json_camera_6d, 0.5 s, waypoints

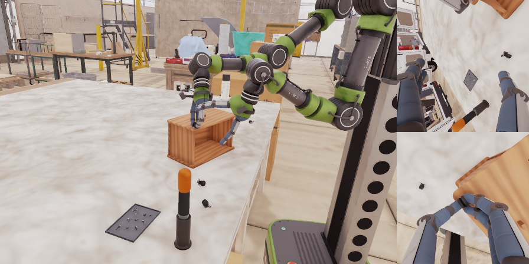R -6 -32 1140, -14 91 40, -28 -42 86, 1, tips 0 -9 144, 12 10 146, -12 8 146. L 47 -25 978, -82 49 29, 56 80 23, 126, tips 0 75 145, 12 -74 147, -12 -74 147. Base. Camera 565, 4 -93 -35
{"right": {"position": [-0.006, -0.032, 1.140], "rotation": [-0.951, -0.008, -0.309, -0.276, -0.424, 0.862], "gripper": 0.001, "thumb": [0.000, -0.009, 0.144], "index": [0.012, 0.010, 0.146], "middle": [-0.012, 0.008, 0.146]}, "left": {"position": [0.047, -0.025, 0.978], "rotation": [0.116, -0.351, 0.929, 0.557, 0.798, 0.231], "gripper": 0.126, "thumb": [0.000, 0.075, 0.145], "index": [0.012, -0.074, 0.147], "middle": [-0.012, -0.074, 0.147]}, "base": [0.000, 0.000, 0.000]}

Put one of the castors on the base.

{"right": {"position": [-0.006, -0.033, 1.140], "rotation": [-0.951, -0.008, -0.309, -0.277, -0.424, 0.862], "gripper": 0.013, "thumb": [0.000, -0.016, 0.144], "index": [0.012, 0.018, 0.146], "middle": [-0.012, 0.016, 0.146]}, "left": {"position": [0.046, -0.025, 0.978], "rotation": [0.116, -0.350, 0.930, 0.557, 0.798, 0.231], "gripper": 0.126, "thumb": [0.000, 0.075, 0.145], "index": [0.012, -0.074, 0.147], "middle": [-0.012, -0.074, 0.147]}, "base": [0.000, 0.000, 0.000]}
